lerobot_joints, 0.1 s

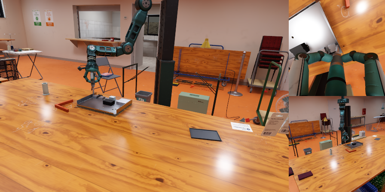R joints -16 15 78 40 -87 100, 443 178 122, -2 1 -100, 10 -99 -2, 24, tips 0 -21 135, 18 10 134, -17 10 134. Torso joints 815. Base. Camera 231 1474 494, -12 -93 -34, -99 11 5
{"j1.pos": -15.5, "j2.pos": 15.5, "j3.pos": 78.1, "j4.pos": 40.5, "j5.pos": -87.0, "j6.pos": 100.4, "grip.pos": 16, "thumb_x.pos": 0.0, "thumb_y.pos": -20.8, "thumb_z.pos": 134.7, "index_x.pos": 17.9, "index_y.pos": 10.3, "index_z.pos": 134.0, "middle_x.pos": -17.1, "middle_y.pos": 9.9, "middle_z.pos": 133.5, "t1.pos": 815.5, "forward.pos": 0.0, "left.pos": 0.0, "turn_left.pos": 0.0}

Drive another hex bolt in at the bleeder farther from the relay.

{"j1.pos": -16.0, "j2.pos": 15.3, "j3.pos": 78.5, "j4.pos": 40.4, "j5.pos": -86.7, "j6.pos": 100.7, "grip.pos": 6, "thumb_x.pos": 0.0, "thumb_y.pos": -10.8, "thumb_z.pos": 127.8, "index_x.pos": -0.9, "index_y.pos": 0.4, "index_z.pos": 119.8, "middle_x.pos": -0.1, "middle_y.pos": 7.9, "middle_z.pos": 123.5, "t1.pos": 815.5, "forward.pos": 0.2, "left.pos": 0.0, "turn_left.pos": 0.0}
